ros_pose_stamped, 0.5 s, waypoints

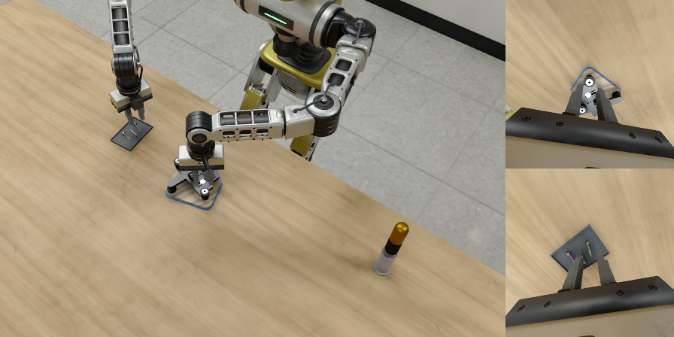R 464 -249 56, 1 -1 -100, -96 30 -1, 26. L 546 93 120, 0 0 -100, 65 -76 0, 25. Base. Camera 1108 647 1228, -49 -34 -80, -60 80 2
right_pose: {position: {x: 0.4637, y: -0.2495, z: 0.0565}, orientation: {x: -0.593, y: 0.805, z: -0.006, w: 0.003}}
right_gripper: {position: 0.0261}
left_pose: {position: {x: 0.5458, y: 0.0934, z: 0.1200}, orientation: {x: 0.939, y: 0.345, z: 0.001, w: 0.000}}
left_gripper: {position: 0.0252}
base: {forward: 0.0000, left: 0.0000, turn_left: 0.000}

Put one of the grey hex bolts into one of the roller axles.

right_pose: {position: {x: 0.4638, y: -0.2489, z: 0.0365}, orientation: {x: -0.594, y: 0.805, z: -0.006, w: 0.003}}
right_gripper: {position: 0.0111}
left_pose: {position: {x: 0.5456, y: 0.0933, z: 0.1193}, orientation: {x: 0.939, y: 0.345, z: 0.002, w: 0.000}}
base: {forward: 0.0000, left: -0.0001, turn_left: 0.000}
